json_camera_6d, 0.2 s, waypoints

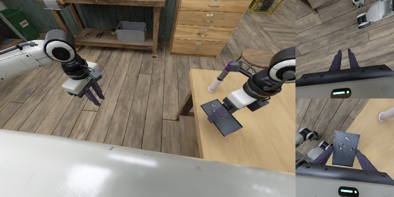R 311 69 448, 0 55 84, 92 -32 21, 96. L -224 8 490, 0 55 84, -31 79 -52, 26. Base. Camera 545, 0 -55 -84
{"right": {"position": [0.311, 0.069, 0.448], "rotation": [-0.383, -0.773, 0.506, 0.924, -0.320, 0.210], "gripper": 0.096}, "left": {"position": [-0.224, 0.008, 0.490], "rotation": [0.951, 0.262, -0.167, -0.310, 0.795, -0.522], "gripper": 0.026}, "base": [0.000, 0.000, 0.000]}

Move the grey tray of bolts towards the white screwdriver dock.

{"right": {"position": [0.311, 0.068, 0.444], "rotation": [-0.382, -0.774, 0.505, 0.924, -0.321, 0.208], "gripper": 0.086}, "left": {"position": [-0.224, 0.008, 0.488], "rotation": [0.951, 0.262, -0.167, -0.310, 0.796, -0.520], "gripper": 0.026}, "base": [0.049, 0.000, -0.002]}
